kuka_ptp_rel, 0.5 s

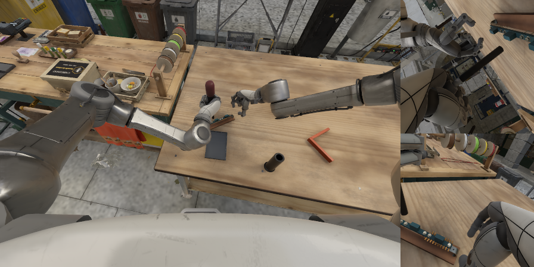R joints 70 57 -111 96 21 -11 93, 647 -180 56, -12 24 -96, 90 43 -1, 21, tips 15 25 122, 17 77 123, 7 47 80, -11 44 71. L joints 64 25 -108 97 -34 -85 37, 643 -15 170, 92 38 -6, -39 92 -4, 0, tips 23 -67 113, 22 -45 68, 6 -43 69, -11 -41 63. Torso joints 757. Base. Head 0 58. Camera 126 -2 681, 52 0 -85, 0 -100 0

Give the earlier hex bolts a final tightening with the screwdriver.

R: PTP_REL {A1 -2.62, A2 -1.09, A3 1.39, A4 -2.73, A5 -1.01, A6 0.75, A7 -0.97}
R: GRIP(20.7)
L: PTP_REL {A1 2.26, A2 -7.21, A3 0.30, A4 -8.61, A5 7.99, A6 4.61, A7 -5.13}
SET_torso({t1 1.1})
